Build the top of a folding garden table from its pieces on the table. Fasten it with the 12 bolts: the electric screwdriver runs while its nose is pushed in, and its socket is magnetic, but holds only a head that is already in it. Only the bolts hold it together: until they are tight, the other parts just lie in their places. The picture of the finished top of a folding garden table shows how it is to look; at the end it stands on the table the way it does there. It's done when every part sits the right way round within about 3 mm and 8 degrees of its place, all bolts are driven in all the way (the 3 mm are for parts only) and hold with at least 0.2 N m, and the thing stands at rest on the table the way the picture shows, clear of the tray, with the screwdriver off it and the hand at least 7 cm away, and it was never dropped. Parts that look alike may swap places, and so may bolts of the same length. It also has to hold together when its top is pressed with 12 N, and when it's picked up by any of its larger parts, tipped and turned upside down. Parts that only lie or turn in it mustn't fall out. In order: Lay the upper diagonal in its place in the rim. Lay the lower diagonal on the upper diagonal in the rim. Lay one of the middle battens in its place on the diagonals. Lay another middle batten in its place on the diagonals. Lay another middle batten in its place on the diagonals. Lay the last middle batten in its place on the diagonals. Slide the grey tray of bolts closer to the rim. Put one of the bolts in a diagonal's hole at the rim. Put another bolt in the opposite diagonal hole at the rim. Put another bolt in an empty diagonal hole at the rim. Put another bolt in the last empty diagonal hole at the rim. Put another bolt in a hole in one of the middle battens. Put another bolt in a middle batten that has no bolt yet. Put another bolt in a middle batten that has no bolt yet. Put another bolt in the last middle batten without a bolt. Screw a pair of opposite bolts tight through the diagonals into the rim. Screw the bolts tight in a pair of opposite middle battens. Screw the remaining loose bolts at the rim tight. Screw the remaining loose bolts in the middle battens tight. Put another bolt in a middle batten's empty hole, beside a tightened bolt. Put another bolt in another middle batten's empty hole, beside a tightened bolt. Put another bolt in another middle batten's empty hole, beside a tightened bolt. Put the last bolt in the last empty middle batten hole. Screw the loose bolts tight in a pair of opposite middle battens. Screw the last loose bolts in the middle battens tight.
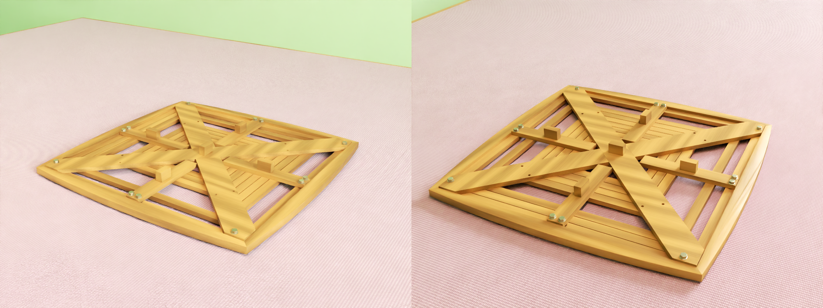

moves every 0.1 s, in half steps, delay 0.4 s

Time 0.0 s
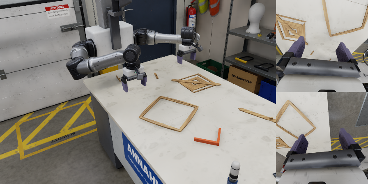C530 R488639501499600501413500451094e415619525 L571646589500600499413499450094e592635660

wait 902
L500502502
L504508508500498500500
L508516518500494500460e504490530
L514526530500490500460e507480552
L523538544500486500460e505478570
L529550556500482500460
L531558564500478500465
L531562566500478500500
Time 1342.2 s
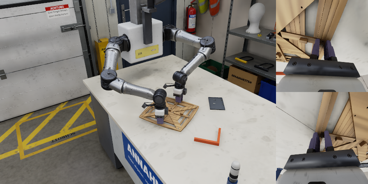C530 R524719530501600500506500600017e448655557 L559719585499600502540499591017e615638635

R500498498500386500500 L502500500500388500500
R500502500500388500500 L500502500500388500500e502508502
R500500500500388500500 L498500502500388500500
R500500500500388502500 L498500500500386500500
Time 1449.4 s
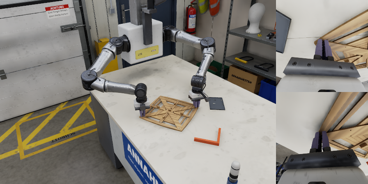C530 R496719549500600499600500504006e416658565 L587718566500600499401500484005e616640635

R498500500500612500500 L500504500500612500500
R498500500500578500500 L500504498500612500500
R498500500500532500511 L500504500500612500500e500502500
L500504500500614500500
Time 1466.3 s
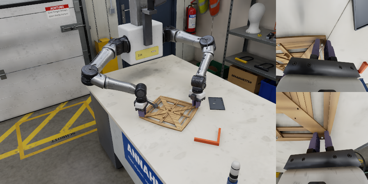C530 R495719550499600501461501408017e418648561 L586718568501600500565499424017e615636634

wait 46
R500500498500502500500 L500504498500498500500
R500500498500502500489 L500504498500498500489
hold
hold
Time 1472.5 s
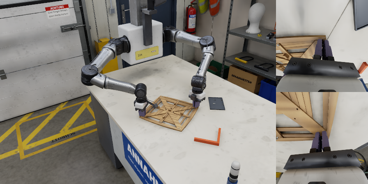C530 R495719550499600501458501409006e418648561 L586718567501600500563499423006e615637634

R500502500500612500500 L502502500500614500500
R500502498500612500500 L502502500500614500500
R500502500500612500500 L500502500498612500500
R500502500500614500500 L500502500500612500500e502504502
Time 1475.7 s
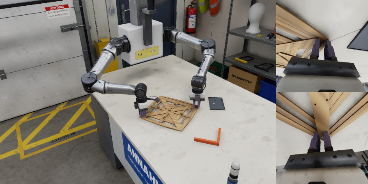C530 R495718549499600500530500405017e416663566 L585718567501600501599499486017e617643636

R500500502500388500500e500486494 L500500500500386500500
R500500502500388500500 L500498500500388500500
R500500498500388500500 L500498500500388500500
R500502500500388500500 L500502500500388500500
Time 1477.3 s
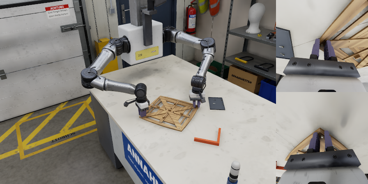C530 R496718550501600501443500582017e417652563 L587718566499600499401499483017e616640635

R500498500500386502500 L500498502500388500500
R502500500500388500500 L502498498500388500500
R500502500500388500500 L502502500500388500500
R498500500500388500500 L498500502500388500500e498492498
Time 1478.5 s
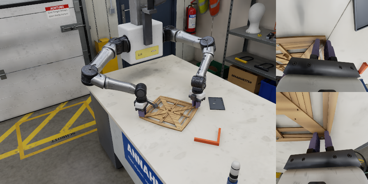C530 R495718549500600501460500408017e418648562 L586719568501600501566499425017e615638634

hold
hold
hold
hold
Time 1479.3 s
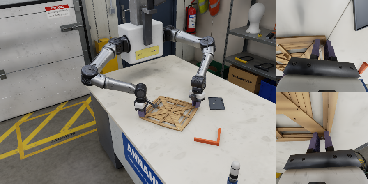C530 R495719549499600501460500408017e418648562 L586719567501600500565499424017e615638634

hold
hold
hold
hold
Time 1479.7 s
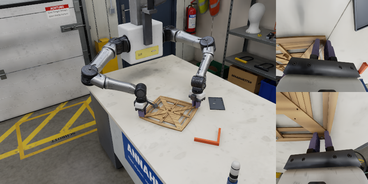C530 R495719550499600501460500408017e418648562 L586719567501600500565499424017e615638634

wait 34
R500498500500502502500
R498498498500502502489 L500500502498502500489
hold
R500500500 L500500500500500500500
hold
hold
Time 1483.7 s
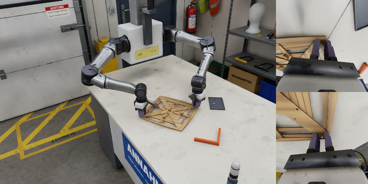C530 R494718550499600501459500409017e418648562 L586719568501600500565499424017e615638634

hold
hold
hold
R500502500500522500500 L500500500500522500500
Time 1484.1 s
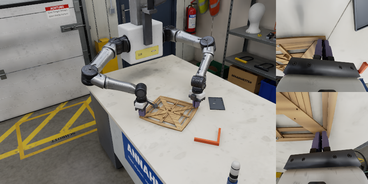C530 R494718549499600501459500409005e418648562 L586719568501600500565499424006e616638635

R500502500500566500500 L500500500500566500500e500498498
R500502500500600500500e498506500 L500502500500600500500
R500502500500612500500 L500502500500612500500
R500502498500612500500 L500502498500612500500
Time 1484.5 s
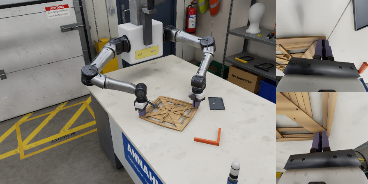C530 R494718550499600501453500412005e418648562 L586719568502600500560499420006e616638635

R500502500500612500500 L500502500500612500500
R500502500498614500500 L500500500500614500500e500504502
R500502500498612500500 L500500500500614500500
R500502500500612500500 L500502500500612500500
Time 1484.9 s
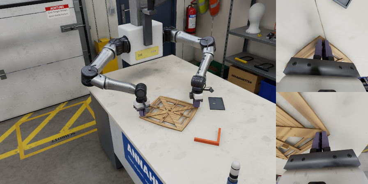C530 R495718550499600502407500462005e418649562 L587719567501600499495499400006e616638635

R500502500500614500500 L500502502500612500500e502504500
R500502500500612500500 L500500500500612500500
R500502500500612500500e496510502 L500500500500614500500
R500502500500614500500 L500500500500614500500
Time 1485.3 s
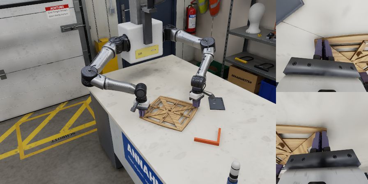C530 R495718550500600501411499545005e418650563 L587719566500600499421499439006e616640635

R500502500500614500500 L500500500500612500500e500500500
R500502500500612500500 L500500500500612500500
R500502500500612500500e498506502 L500500500500612500500
R500502500498612500500 L500500500500612500500
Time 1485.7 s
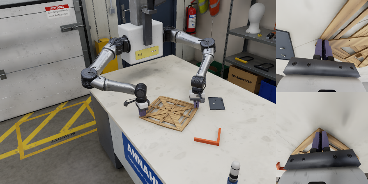C530 R496718550501600501476499597005e417654563 L586719566498600499402499521006e616641636

R500502500500612500500 L500500500500612498500e500498500
R500502500500612500500e498510504 L500500500500612500500
R500502500500612500500 L500500500500614500500
R500502500500612500500 L500500500498612500500
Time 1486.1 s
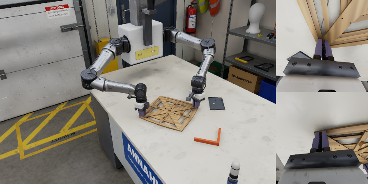C530 R496718549501600500567499575005e416656564 L585719566498600501461498592006e617642636

R500502500500612500500 L500502500500612500500
R500502500500612500500 L500500500500614500500e500500500
R500502500500612500500 L500500500500612500500
R500502500500614500500e502508502 L500500500500612500500
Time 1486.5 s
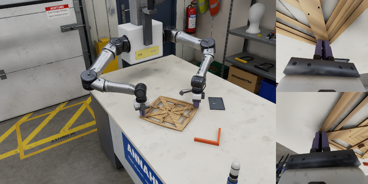C530 R496718548501600499600499499005e416659565 L585719566500600502544499590006e617642636

R500502500500614500500 L500500500500614500500
R500502500500590500500 L500500500500592500500e502498500
R502502500500546500500e502506500 L500500500500546500500
R502502500500512500512 L500498500500512500511
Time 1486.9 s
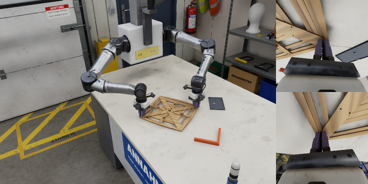C530 R495718548500600499572500431005e416661566 L585719567501600502594499535006e617643636

hold
R500500502
hold
R498498500500478500500 L500498500500478500500
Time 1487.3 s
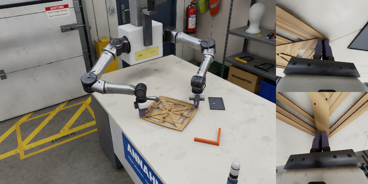C530 R495718549499600500527500404005e416663566 L585719567502600501598498483006e617642636

R498498498500434500500 L500500500500432500500
R500500498500400500500 L500500500500398500500
R500500500500388500500 L500500500500388500500
R500500500500386500500 L500500500500388500500e500498500
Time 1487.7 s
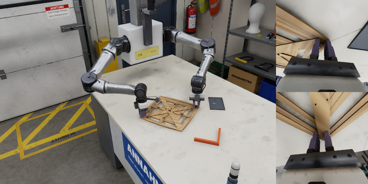C530 R495718549499600500533500406017e416662566 L585718567502600501599498489017e617642636

R500500500500388500500e502482494 L500500502500388500500
R500498500500388500500 L500500500500388500500
R500498500500386500500 L500500500500386500500
R500502500500386500500 L500502500500386500500e500496500
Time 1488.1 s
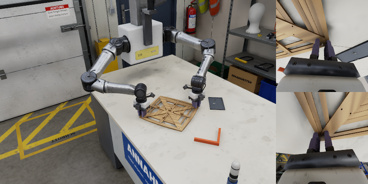C530 R495718548500600499586500449017e416661566 L585718567501600502583498556017e617643636

R502500500500388500500 L500500500500388500500
R500500500500388500500e500486496 L500498500500388500500
R500498500500388498500 L500498500500388500500
R500500500500388500500 L500500500500388500500e498494498
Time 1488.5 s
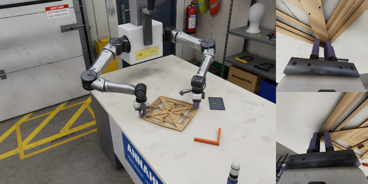C530 R496718549500600500595500533017e416658565 L585719566499600502511498599017e617643636

R500500502500388500500 L500502500500388500500
R500500500500388500500 L500500500500388500500e498494498
R500502500500388500500 L500502500500388500500
R500500500500386500500 L500500500500386500500e498494498
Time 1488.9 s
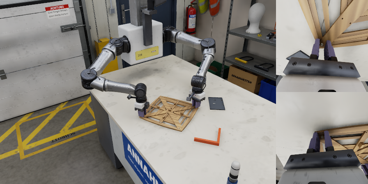C530 R496718549501600500527499596017e417655564 L586718566498600500425499566017e617641636

R500498500500388500500 L500500500500388500500
R500498500500388500500 L500498498500388500500
R500500500500388500500 L500500500500388500500e500494498
R500500500500388500500e502494496 L500500500500388500500
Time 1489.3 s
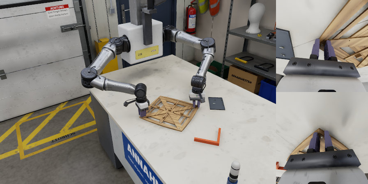C530 R496718550501600501454500589017e417653563 L587719566499600499400499497017e616641636

R498500500500388500500 L500498500500388500500
R500498498500388500500 L502498500500386500500
R500502500500388502500 L502504502500388500500e500498500
R500500502500386500500 L500500502500388500500
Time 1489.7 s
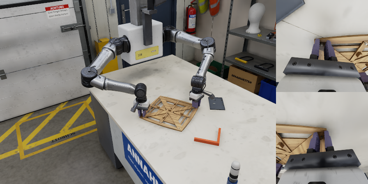C530 R495719550500600501403500523017e417652563 L587719567500600499437499422017e616640635

R500502500500388500500 L500500500500388500500e498492498
R500500498500410500500e504492496 L500500500500408500500
R500498500500454500500 L498498498500454500500
hold
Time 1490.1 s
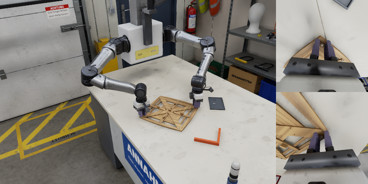C530 R495718550499600501419500442017e418649562 L586718568501600499518499402017e616638635

hold
L500500502
R500500500500500500500
hold
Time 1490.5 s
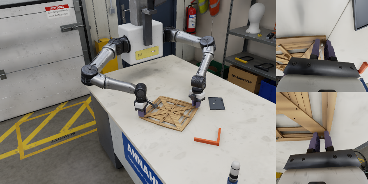C530 R494718549499600500459500409017e418648562 L586718567501600500565499424017e615637634

hold
hold
hold
hold
hold
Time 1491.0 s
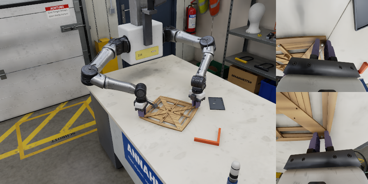C530 R494718549499600500459500409017e418648562 L586718568502600500565499424017e615637634

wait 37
R500500500500516500500
R502502498500554500500 L502502498
R504502498500568500489 L502502498500498500489
R502500500500542500500
R500500500
hold
R500500500500500500500
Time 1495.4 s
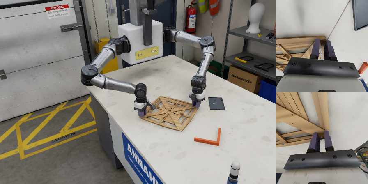C530 R495719549499600501437500422017e418648562 L586719567502600500565499424017e615637634

hold
hold
hold
L500500500500500500497
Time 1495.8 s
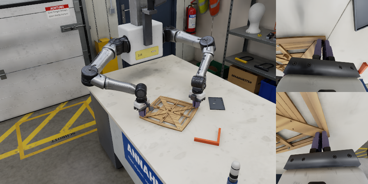C530 R495718549499600501429500430005e418649562 L586719567501600500565499424006e615638634

hold
R500502500500518500500 L500500500500518500500
R500502500500562500500 L500502500500562500500
R500502500500598500500 L500502500498598500506e502504502
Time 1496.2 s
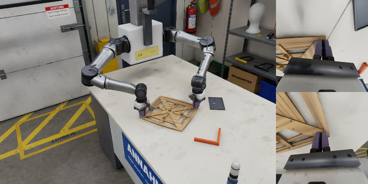C530 R495718549499600501429500430005e418649562 L586719567501600500565499424006e615638634

R500502500500610500500 L500502500498610500500
R500504500500612500500 L500502500500612500500
R500502500500612500500 L500502500500612500500e502508500
R500502500500612500500e498508500 L500502500500612500500
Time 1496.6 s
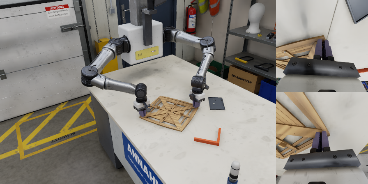C530 R495718550499600501411500455005e418650562 L586719567501600500539499408006e615638634

R502504500500612500500 L500502500500612500500
R502504500500612500500 L500502498500614500500
R502504500500612498500 L500502500500614500500e500506500
R502504500500612498500 L500502498500612500500
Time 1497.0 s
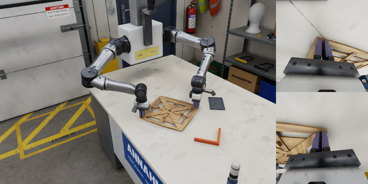C530 R495718550500600501407499538005e417652563 L587719567500600498456499410006e616639635

R502504500500612500500 L500502498500612500500
R502504500500614500500 L500502498500614500500e500504500
R502502500498614500500e500508502 L500502498500614500500
R502502500498612500500 L500500500500612500500
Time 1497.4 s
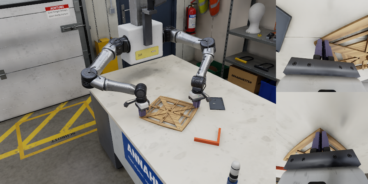C530 R496718550501600501468499595005e417653563 L587719566499600499403499475006e616640635

R502502498500612498500 L500500500498612500500
R502502500500612498500 L500500500500612500500
R502502500500612500500e500508502 L500500500500612500500e498502500
R502502498500610500500 L500500498500612500500
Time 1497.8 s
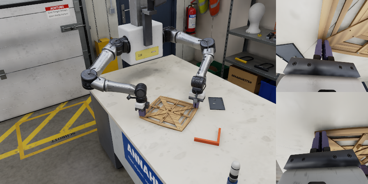C530 R496718549501600500551500586005e417656564 L586719565499600500418499558006e616641635

R502502498500612500500 L500500500500612500500
R502502498498612500500 L500500500500612500500e500500500
R500502500498612500500 L500500498500614500500
R500502500500594500500 L500500498500614500500
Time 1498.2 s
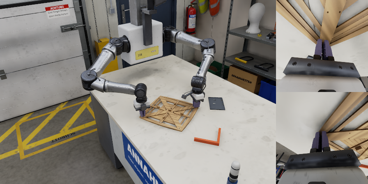C530 R496718548500600500598500518005e416658564 L585719566499600501490499599006e617642636

R500502500500550500500 L500500500500612500500e502500500
R500502500500516500512e502498498 L500500500500612500500
L500500500500612500500
R502500500 L500500498500594502500
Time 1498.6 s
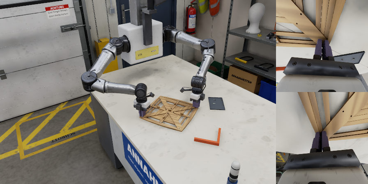C530 R495718548500600499579500439005e416660565 L585719566500600502569498572006e616643636

R500500500 L500502500500552502500
R500500500500480500500 L500500500500514500514
R500500500500438500500 L500498500500500500511
R500498498500402500500 L500498500500500500500
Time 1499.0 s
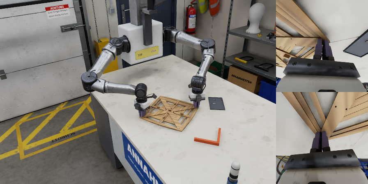C530 R495718548499600499569500428005e416661565 L585719567502600501600498497006e616643636

R500500498500390500500
R500500500500388500500 L500500500500482500500
R500500500500388500500e500484496 L500500500500438500500e500496500
R500500500500388500500 L500500500500402500500
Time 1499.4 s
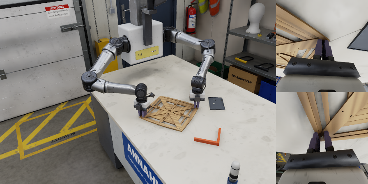C530 R496719548499600499588500453017e417660565 L585719567501600501599499484009e617643636

R500500500500388500500 L500500500500390500500e500496500
R498500502500388500500 L500502502500388500500
R500500500500386500500 L500500500500386500500
R500500500500388500500 L500500500500386500500e498496498
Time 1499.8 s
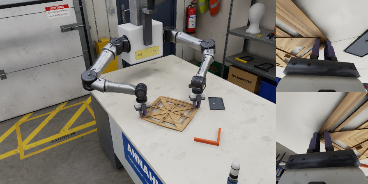C530 R496719548500600499593500536017e417658564 L585719567501600502599499515017e617643636

R500498500502388500500 L500500500500388500500
R500500500500388500500 L500500498500388500500e498494498
R500500500500388500500 L500502500500388500500
R500500500500388500500 L500498500500388500500
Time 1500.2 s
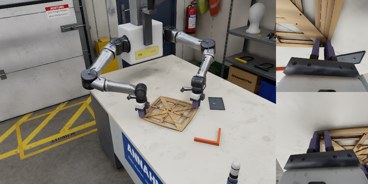C530 R497719549501600500533500594017e417656564 L585719566499600502553499585017e617643636

R500500500500388500500 L500500502500386500500e500494498
R500500500500388500500e504486494 L500500500500386500500
R500500500500388500500 L500498500500388500500
R500500500500388500500 L500498500500388500500
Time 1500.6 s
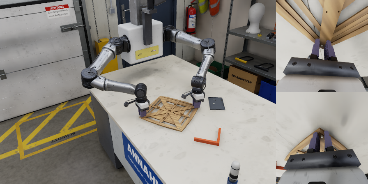C530 R496718550501600501451500587017e417654563 L585719565499600501471499596017e616642636

R500500500500388500500 L500500500500388500500e498496498
R500500500500388500500 L500502500500388500500
R500500500500388502500 L500500500500388502500e498494498
R500500500500406502500 L500500500500388502500
